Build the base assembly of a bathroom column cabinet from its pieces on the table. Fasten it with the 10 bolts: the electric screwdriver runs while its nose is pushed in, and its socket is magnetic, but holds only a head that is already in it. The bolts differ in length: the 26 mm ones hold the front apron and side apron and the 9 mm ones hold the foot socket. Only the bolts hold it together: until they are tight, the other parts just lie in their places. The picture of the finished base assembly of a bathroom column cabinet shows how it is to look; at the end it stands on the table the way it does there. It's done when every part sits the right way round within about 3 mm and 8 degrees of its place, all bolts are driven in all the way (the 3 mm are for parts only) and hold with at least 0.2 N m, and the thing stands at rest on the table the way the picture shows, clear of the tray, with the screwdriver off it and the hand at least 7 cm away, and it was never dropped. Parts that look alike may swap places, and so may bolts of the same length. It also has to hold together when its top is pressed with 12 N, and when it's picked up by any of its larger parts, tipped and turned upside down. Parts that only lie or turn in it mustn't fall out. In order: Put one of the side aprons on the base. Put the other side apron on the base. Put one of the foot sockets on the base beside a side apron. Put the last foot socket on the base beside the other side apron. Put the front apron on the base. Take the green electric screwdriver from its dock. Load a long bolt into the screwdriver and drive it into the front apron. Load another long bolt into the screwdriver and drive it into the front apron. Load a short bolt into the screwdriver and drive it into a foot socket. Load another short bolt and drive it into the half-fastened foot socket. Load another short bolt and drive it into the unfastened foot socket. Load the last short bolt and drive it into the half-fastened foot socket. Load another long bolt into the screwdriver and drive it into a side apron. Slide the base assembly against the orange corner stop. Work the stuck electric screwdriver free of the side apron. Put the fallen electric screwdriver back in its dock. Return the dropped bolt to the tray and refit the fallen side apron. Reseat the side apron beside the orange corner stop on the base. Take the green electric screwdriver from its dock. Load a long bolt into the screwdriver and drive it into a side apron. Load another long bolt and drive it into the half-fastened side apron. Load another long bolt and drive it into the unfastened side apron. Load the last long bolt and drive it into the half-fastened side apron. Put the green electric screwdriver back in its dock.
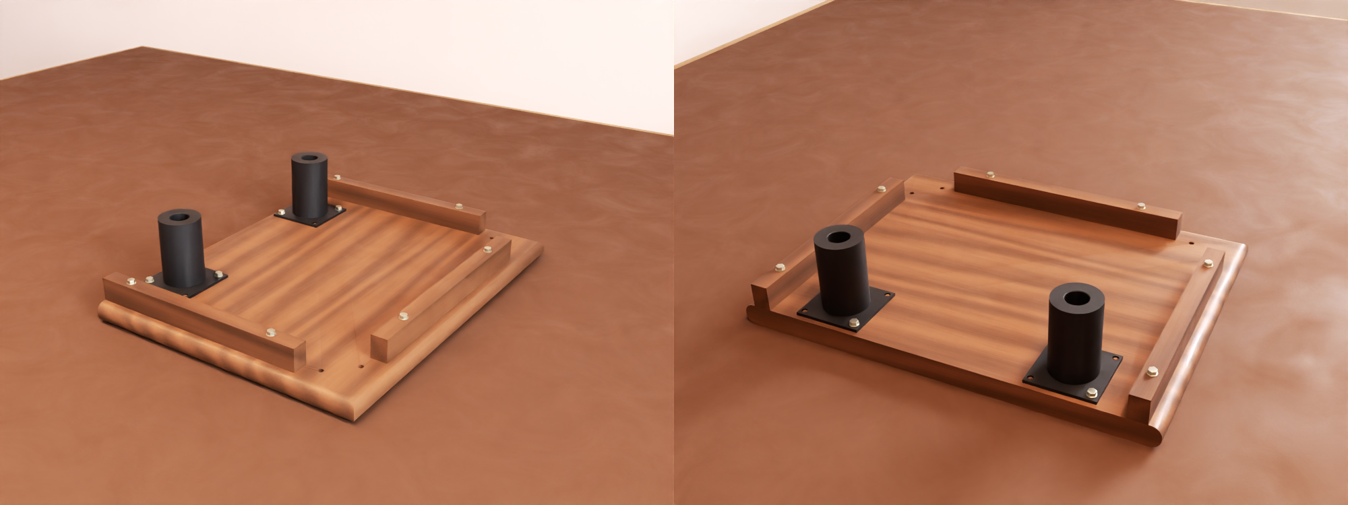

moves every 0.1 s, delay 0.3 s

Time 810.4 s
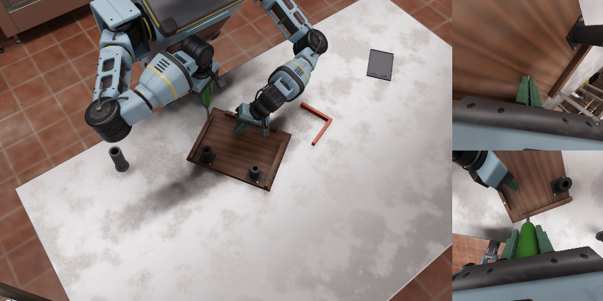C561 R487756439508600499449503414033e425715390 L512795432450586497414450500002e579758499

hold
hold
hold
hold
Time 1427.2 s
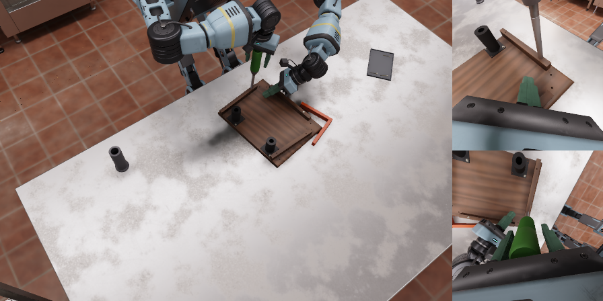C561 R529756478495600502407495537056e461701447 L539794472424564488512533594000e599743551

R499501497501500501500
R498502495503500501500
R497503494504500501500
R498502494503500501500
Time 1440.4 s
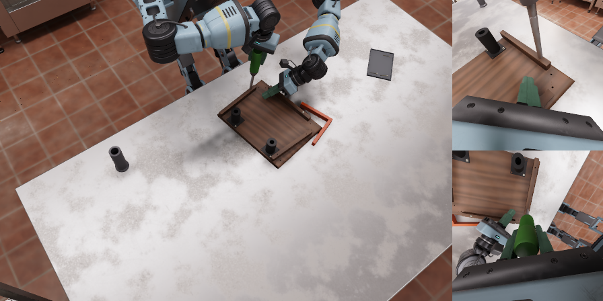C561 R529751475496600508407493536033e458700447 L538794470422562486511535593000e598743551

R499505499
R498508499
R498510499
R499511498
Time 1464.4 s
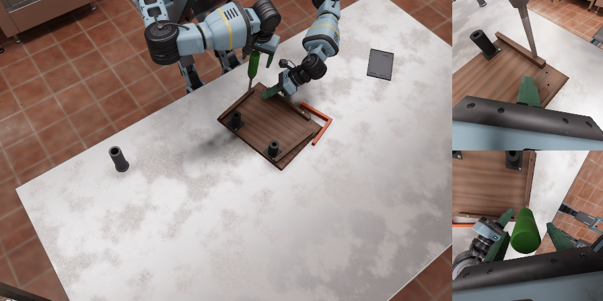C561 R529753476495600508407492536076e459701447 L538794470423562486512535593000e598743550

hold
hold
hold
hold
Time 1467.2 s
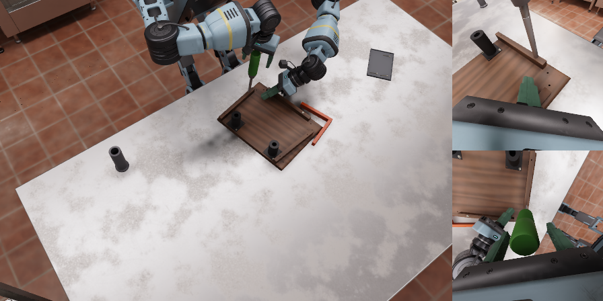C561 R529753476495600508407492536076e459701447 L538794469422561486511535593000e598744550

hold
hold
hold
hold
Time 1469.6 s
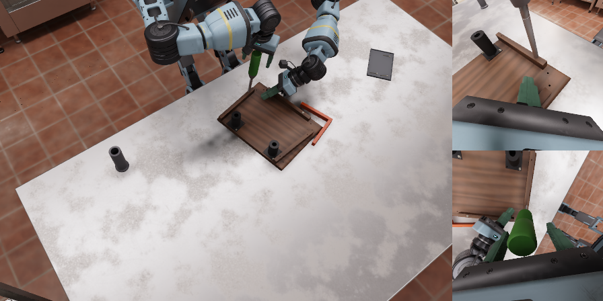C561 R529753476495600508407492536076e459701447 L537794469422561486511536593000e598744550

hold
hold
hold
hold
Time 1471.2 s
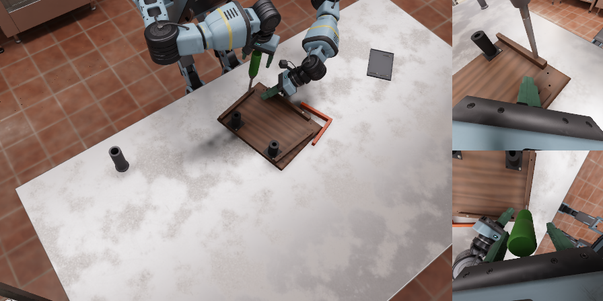C561 R529753476495600508407492536076e459701447 L537794469422561486511536593000e598744550

hold
hold
hold
hold
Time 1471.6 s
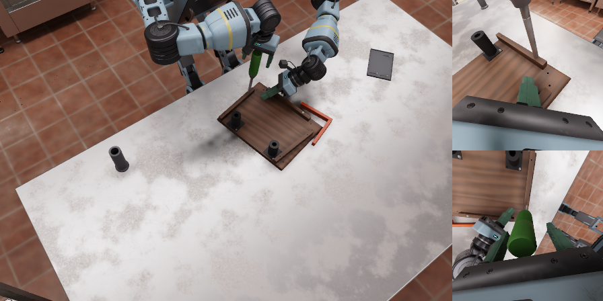C561 R529753476495600508407492536076e459701447 L537794469422561486511536593000e598744550

hold
R499501497500496498474
R496503492500488495500
R493505489500483494500
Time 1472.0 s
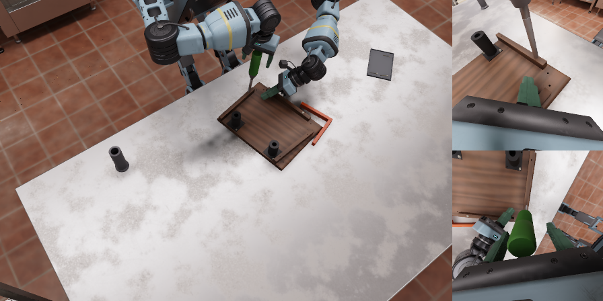C561 R529753476495600508407492536076e459701447 L537794469422561486511536593000e598744550

R491505488500482496500
R493504490500486499500
R498503495500494500500
R501501499500499500460
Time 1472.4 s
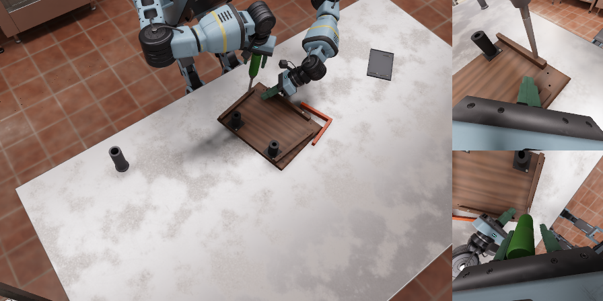C561 R526754473500600507402499518050e452704445 L537794469422561486511536593000e598744550

R501500499500500500460
R501500499500500500460
hold
R501501500499491499500
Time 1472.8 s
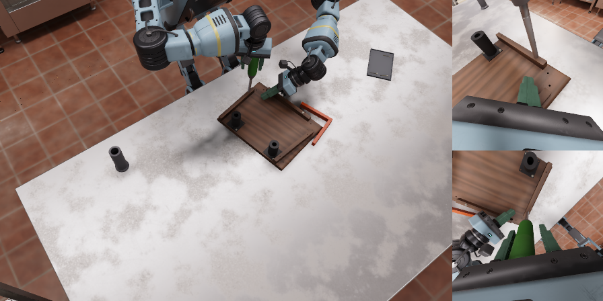C561 R525755471500600507400500509034e451704444 L537794469422561486511536593000e598744550

R502501500499475499500
R502500500499464499500e505500501
R502500500499460499500
R503501499499459500500
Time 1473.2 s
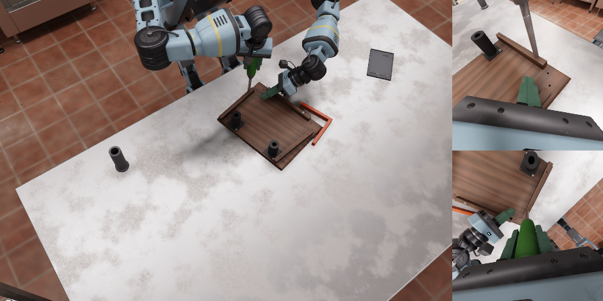C561 R525755471499600508400499498033e453705445 L537794469422561486511536593000e598744550

R503502500499459499500
R503501500499460499500e505500501
R502501500499460499500 L504513504
R502501500498468498500
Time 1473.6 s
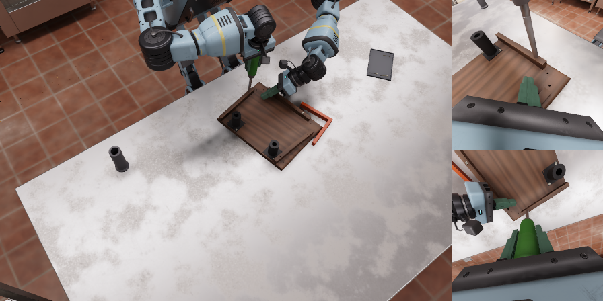C561 R526755472495600508419500441032e456706445 L537794469422561486511536593000e597744550

R503501499499485498500
hold
R503501499498500497500
hold
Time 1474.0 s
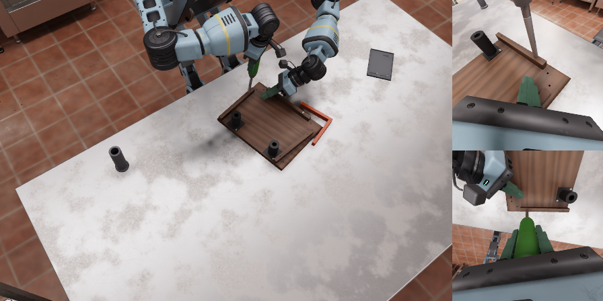C561 R526755473491599505458501409033e458706446 L537794469422561486511536593000e598744550

R503501498
hold
R503500498499500496517
R503501498498500496500
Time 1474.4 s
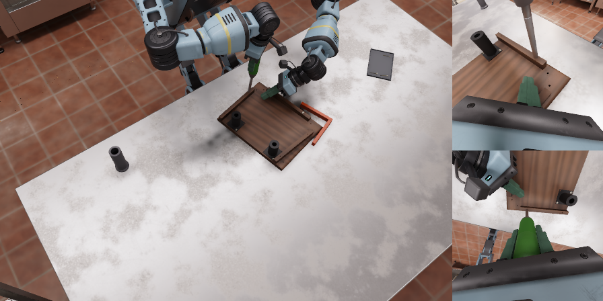C561 R526755473490599505459501409033e459706446 L537794469422561486511536593000e598744550

hold
hold
hold
hold
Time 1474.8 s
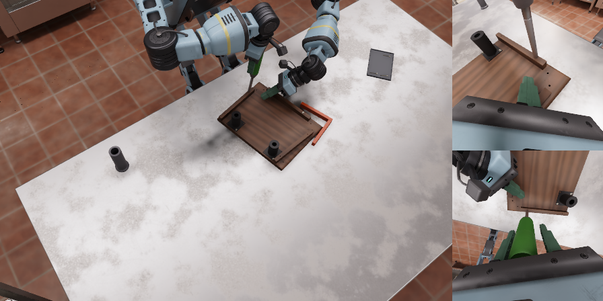C561 R527755473493600504459501409050e458706446 L537794469422561486511536593000e598744550

hold
hold
hold
hold
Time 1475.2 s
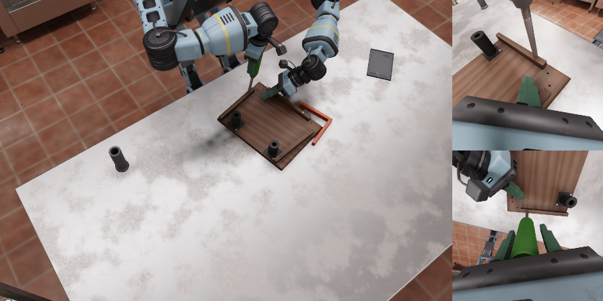C561 R526755473494600504459501409050e457706446 L537794469422561486511536593000e598744550

R501501499
hold
hold
hold
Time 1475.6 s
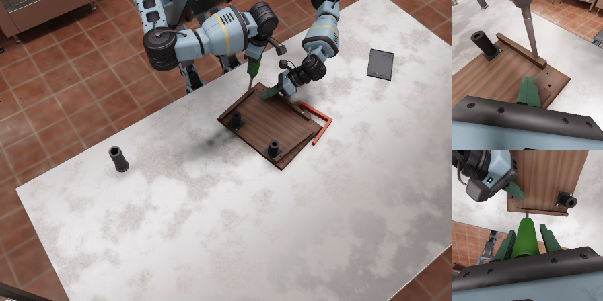C561 R526755473494600503459501409050e457706446 L537794469422561486511536593000e598744550

hold
hold
hold
hold
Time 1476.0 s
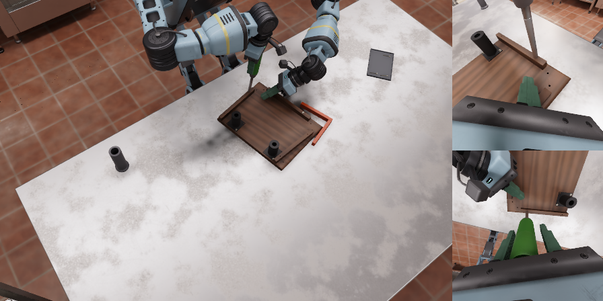C561 R526755472494600503459501409050e457706446 L537794469422561486511536593000e598744550

hold
hold
hold
hold
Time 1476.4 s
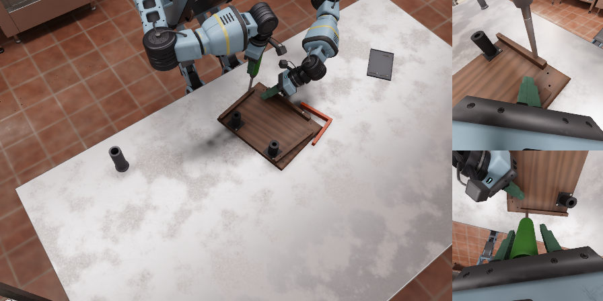C561 R526755472494600503459501409050e457706446 L537794469422561486511536593000e598744550

hold
R502501500500511501500
R502501499499529501500
R501501499497541501500e499494500
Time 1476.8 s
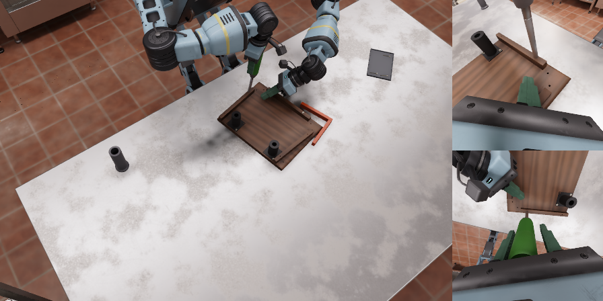C561 R526755472494600503459501409050e457706446 L537794469422561486511536593000e598744550

R500500499497545501500
R501500499498545501500
R501500499498545501500
R501501500497546502500e500494501
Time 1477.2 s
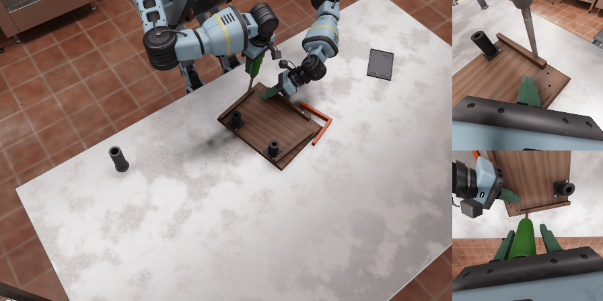C561 R527755472494600503422497437050e457705446 L537794469422561486511536593000e598745550

R501500500497545502500
R501500500498545501500
R501502499498545501500
R501500498497545501500e500492501
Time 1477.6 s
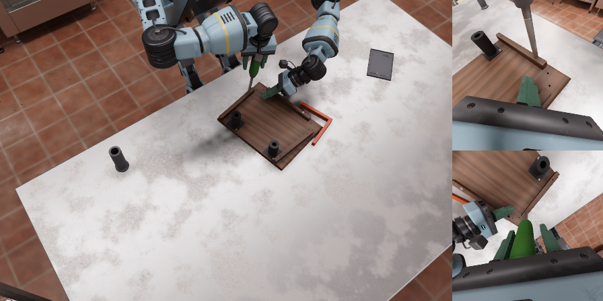C561 R527755472494600503400493502050e457702446 L537794469422561486511536593000e597744550

R501500499497545501500
R501500500497545501500
R501500499498545502500
R501500499498545502500e500493501
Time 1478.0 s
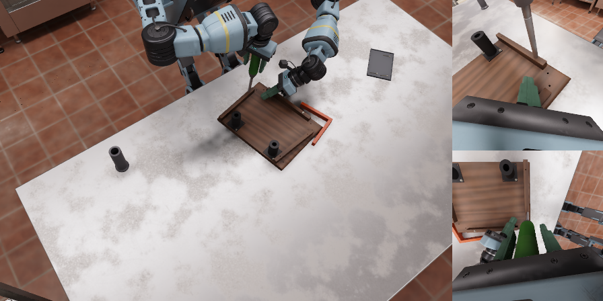C561 R526755472494600503425493566050e457700446 L537794469422561486511536593000e597744550

R501500500497546501500
R501501500497545501500
R501502499498545501500
R501501499498535501500e500493501
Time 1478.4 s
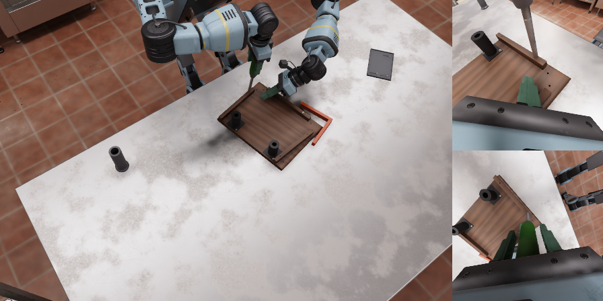C561 R526755472493600503485496599050e457697447 L537794469422561486511536593000e597744550

R501500500499516501500 Le502502500
R502500500500504500460e501498501
R501501499500500500460
R501498498500499500460
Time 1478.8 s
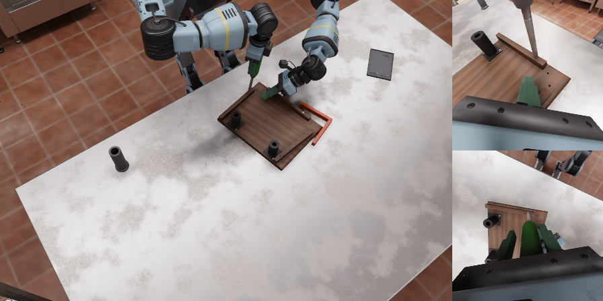C561 R526755472494600503541500591050e457696447 L537794469422561486511536593000e597743550

R500501500500500501466
R501501499499500500500
hold
R502501498499490499500
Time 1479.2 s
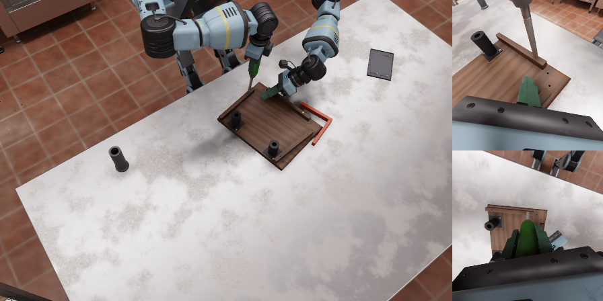C561 R526755472493600505542499591033e457696447 L537794469422561486511536593000e598744550

R503500499499474499500
R503499501499463498500
R503500501500460498500
R503500503500459497500
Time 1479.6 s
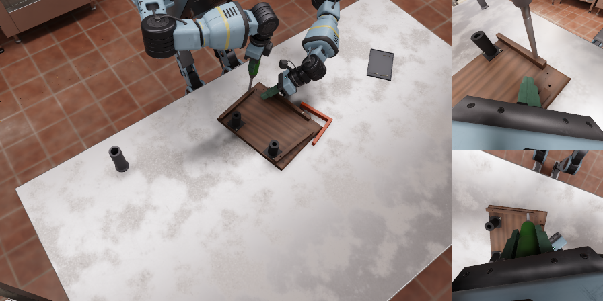C561 R526755473491600504531499595033e458696447 L537794469422561486511536593000e598744550

R503501503501459497500e498501499
R503501503502459496500
R502500503502459498500
R501500503503459497500
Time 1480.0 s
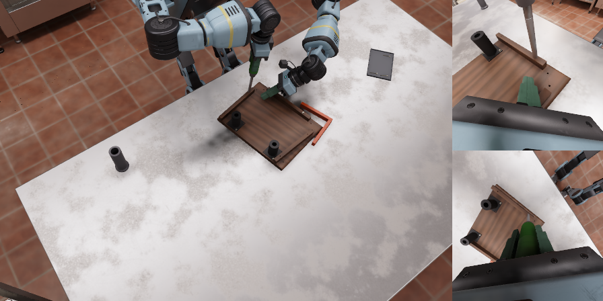C561 R526755474490600497470500595033e459697447 L537794469422561486511536593000e598744550

R501501503504459497500
R500501503503459499500e494504498
R499501503504459499500
R498501503504459500500
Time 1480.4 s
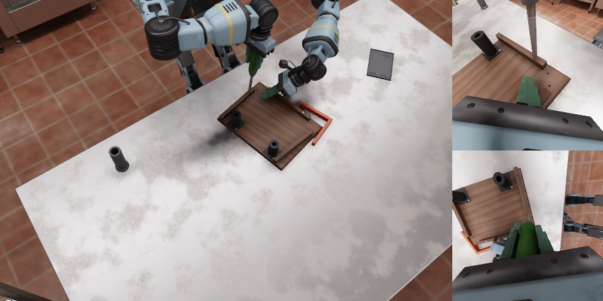C561 R526755474494600493420500559033e459698447 L537794470422561486511535593000e598743550

R497501502504460501500
R496501502505459501500
R496501502503459502500e492504498
R497501501503459503500 Le501505501
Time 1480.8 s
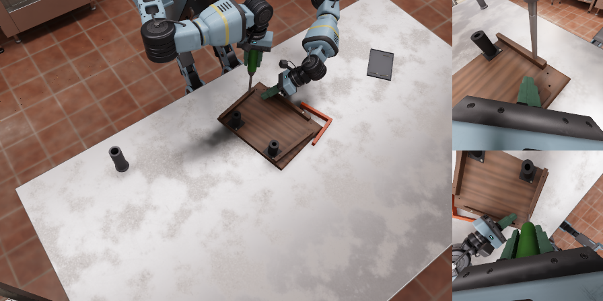C561 R525755475500599490400500501033e455700446 L537794470422561486511535593000e597743550

R496501500503459504500e493504498
R495502500502460503500
R495502498502460504500
R496502498501469504500
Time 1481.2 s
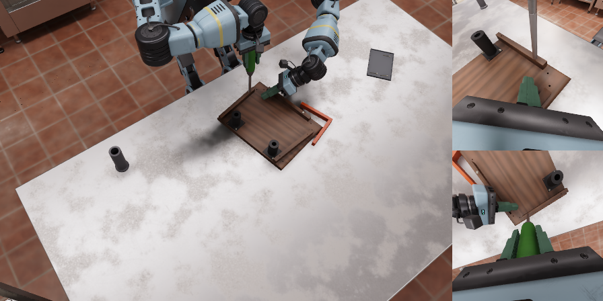C561 R525755474505600494419501442033e451702445 L538794470422561486511535593000e598743550

R496502498501485505500
hold
hold
hold
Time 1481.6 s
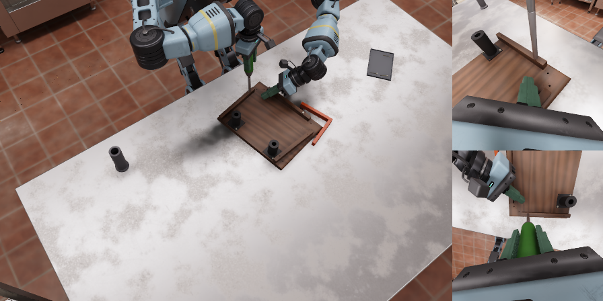C561 R524755474508600498458502409032e449704444 L538794470422561486511535593000e597743550

hold
R498503499
R497503499
R497503499501501504517
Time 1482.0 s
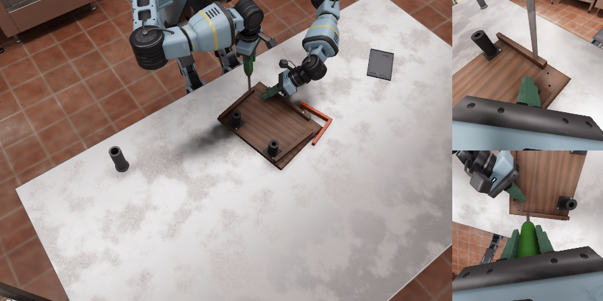C561 R524755474509600498460502409033e449704444 L538794470422561486511535593000e597743550

hold
hold
hold
hold
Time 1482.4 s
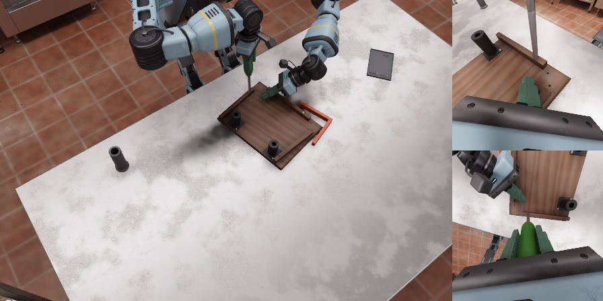C561 R523755474508600498459502409044e449704444 L538794470422561486511535593000e597743550

hold
hold
hold
hold
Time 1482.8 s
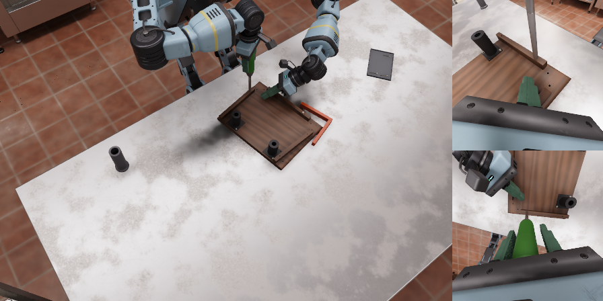C561 R523755474506600498459501409050e449704444 L538794470422561486511535593000e597743550

hold
hold
hold
hold
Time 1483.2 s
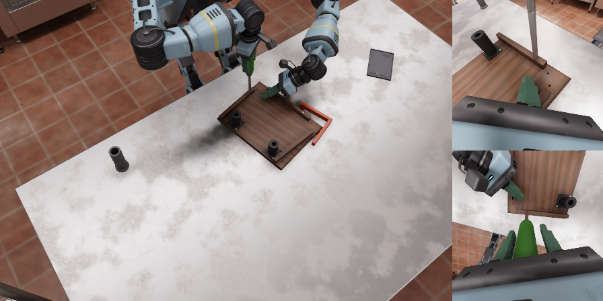C561 R523755474506600498459501409050e449704444 L538794470422561486511535593000e597743550

hold
hold
hold
hold
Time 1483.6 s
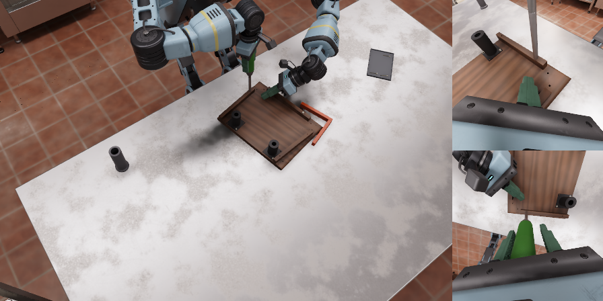C561 R523755474506600498459501409050e449704444 L538794470422561486511535593000e597743550

hold
hold
hold
hold
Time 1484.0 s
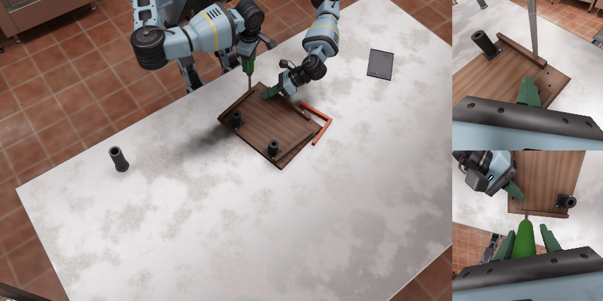C561 R523755474506600498459501409050e449704444 L538794470422561486511535593000e597743550

hold
hold
R501500499500509500500
R501500499501527500500
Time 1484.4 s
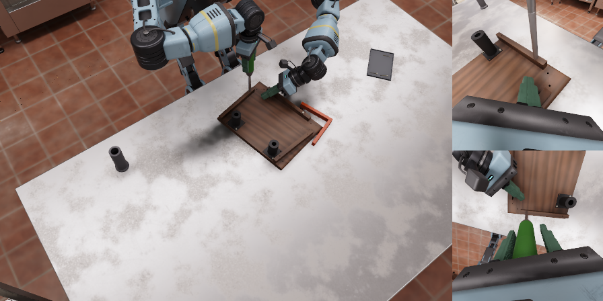C561 R523755474506600498459501409050e449704444 L538794470422561486511535593000e597743550

R501501499503540499500
R501501499503544498500
R501500500503545499500e500496500
R501500500503546499500
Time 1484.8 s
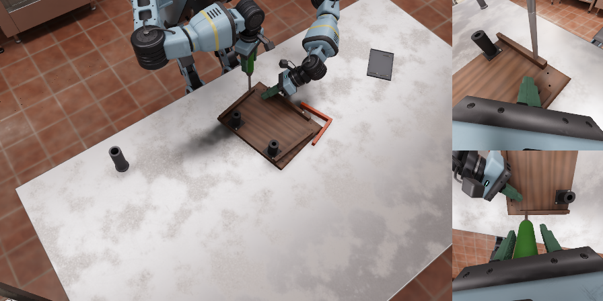C561 R523755474505600498436502423050e450704444 L538794470422561486511535593000e597743550

R501500499503546499500
R502499499503545498500
R502501499503545499500
R501501499503545499500e500495501
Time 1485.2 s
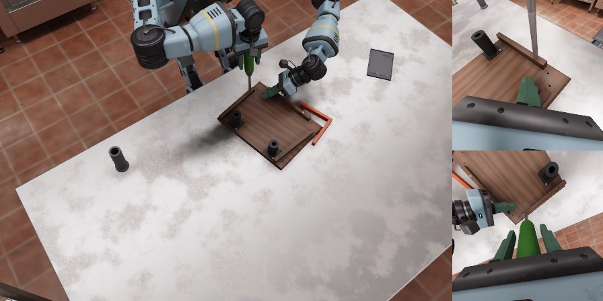C561 R523755474505600498402505483050e450703444 L538794470422561486511535593000e598744550

R501501499503545499500
R501501499503545499500
R500502500503546499500
R501500500502546499500
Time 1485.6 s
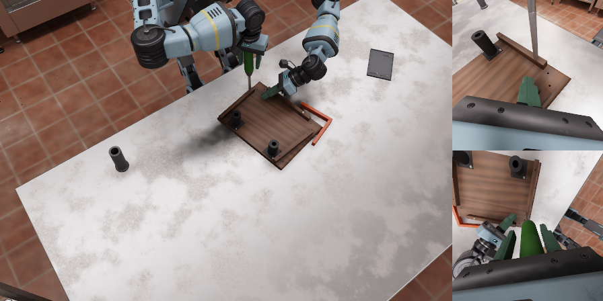C561 R523754474506600498414506550050e449701445 L538794470422561486511535593000e597743550

R501501499502545499500e500495501
R501501499503545499500 Le500503500
R500500499503545498500e499496500
R499501499503545499500
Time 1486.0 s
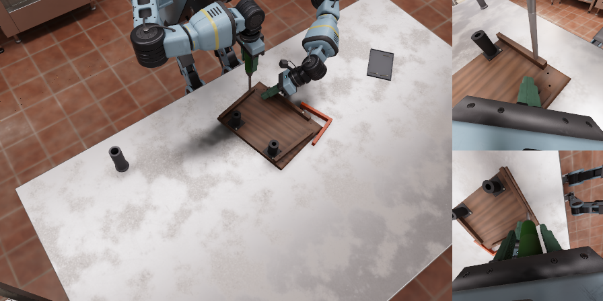C561 R523755475505600498466504594050e450701445 L538794470422561486511535593000e597742550

R501497498502536499500
R501501499501518500500
R501502499500505500460
R501501499500500500460
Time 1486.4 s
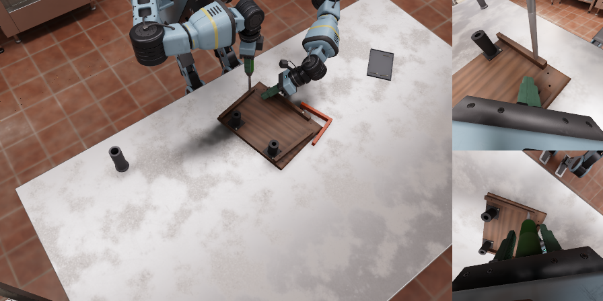C561 R523755474505600498532500595050e449700445 L538794470422561486511535593000e598744550

R501501499500500500460
R501501499500500500465
hold
R500500498
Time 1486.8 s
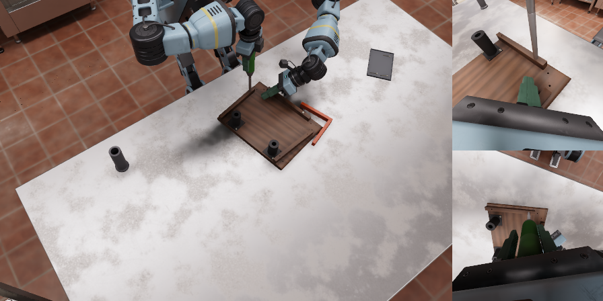C561 R523755475506600498541499591033e449700445 L538794470422561486511536593000e598744550

R499501498500492502500
R498500498499476502500
R498501497499463502500e498502500
R498500496499459502500 Le497501500
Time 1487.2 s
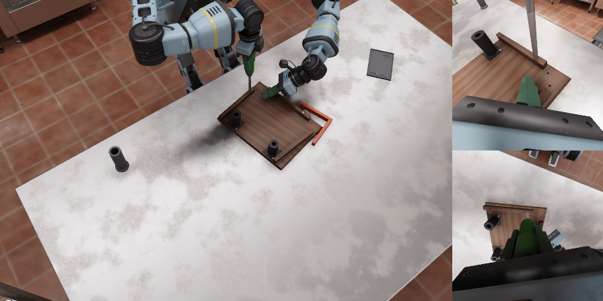C561 R523755474507600499540499592033e449701445 L538794470422561486511535593000e598744550

R499500495500459502500e499502500
R500499495499459503500 Le500505501
R501499496499459502500
R500499496500459500500e501502500
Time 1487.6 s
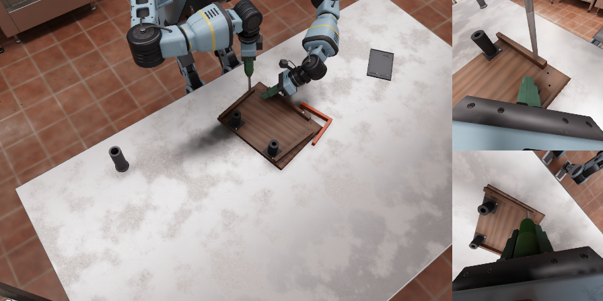C561 R523755474509600502487499599033e447703444 L538794470422561486511535593000e597742550

R501500496500459501500
R502500497499459502500
R502501497498459502500
R502501497498459502500
